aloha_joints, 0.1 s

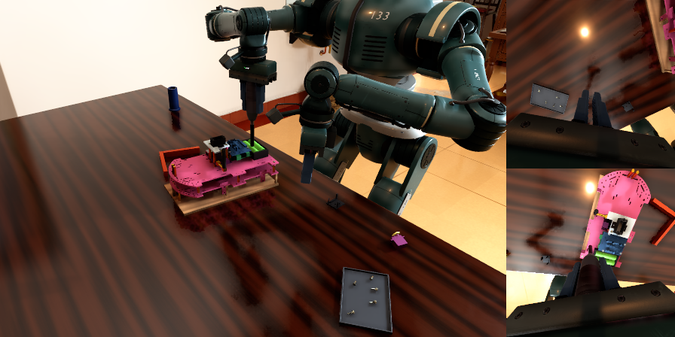R joints 87 23 -77 99 -91 102 55, 438 -57 251, 0 0 -100, 34 -94 0, 31. L joints 70 42 -65 100 -107 100 6, 492 199 187, 9 -1 -100, -72 -69 -6, 9. Torso joints 392. Base. Camera 1024 696 634, -53 -68 -51, -79 62 0
[1.213, 0.733, -1.129, 1.743, -1.870, 1.737, 0.102, 0.08, 1.522, 0.409, -1.347, 1.722, -1.586, 1.780, 0.957, 0.29, 0.392, 0.000, 0.000, 0.000]

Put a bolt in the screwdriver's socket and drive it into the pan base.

[1.148, 0.813, -1.104, 1.715, -1.882, 1.703, 0.310, 0.08, 1.530, 0.253, -1.364, 1.622, -1.605, 1.764, 1.012, 0.00, 0.392, 0.000, 0.000, 0.000]
